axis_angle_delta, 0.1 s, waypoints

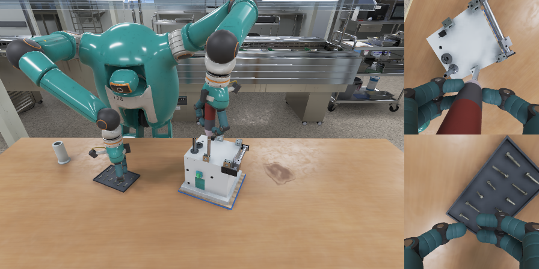R 451 31 40, 0 0 -100, -95 -30 0, 12, tips 0 -15 129, 12 14 131, -12 14 130. L 499 345 272, -12 -9 -99, 83 54 -15, 21, tips 0 20 129, 12 -17 130, -12 -20 130. Base. Camera 1057 323 607, -84 0 -54, 0 100 0

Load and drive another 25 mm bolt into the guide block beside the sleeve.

right position: 0.0 0.0 0.1; gripper: 1.2; thumb: 0.0 0.0 0.0; index: 0.0 0.0 0.0; middle: 0.0 0.0 0.0
left position: -0.2 -0.2 0.0; rotation: 0.68 0.74 -0.04 0.5; gripper: 0.6; thumb: 0.0 -1.2 -0.6; index: 0.0 1.1 -0.6; middle: 0.0 1.0 -0.5
base: 0.0 0.0 0.0
